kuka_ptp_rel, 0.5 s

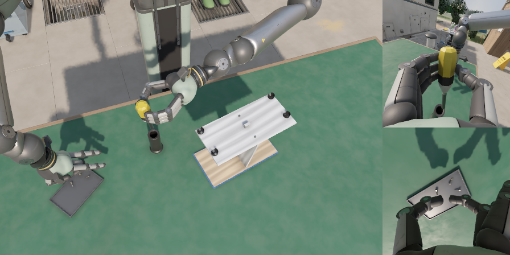R joints 36 58 -49 67 -73 -14 -15, 474 -479 803, -1 12 -99, -20 97 12, 9, tips 0 -14 129, 23 103 129, 0 12 130, -23 97 134. L joints 37 25 -76 104 -5 -5 141, 464 -205 1040, 28 -95 -13, -94 -30 15, 26, tips 0 24 145, 23 -20 146, 0 -20 146, -23 -20 147. Torso joints 841. Base. Camera 863 -233 1634, -46 18 -87, 33 94 2

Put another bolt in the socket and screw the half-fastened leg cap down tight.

R: PTP_REL {A1 2.92, A2 -3.15, A3 -2.73, A4 -6.97, A5 1.73, A6 -2.66, A7 -6.21}
R: GRIP(9.4)
R: SET_ring({ring_x 0.0, ring_y -0.8, ring_z 1.2})
L: PTP_REL {A1 0.04, A2 -3.28, A3 -1.46, A4 -3.00, A5 1.13, A6 -0.75, A7 -1.39}
L: GRIP(11.5)
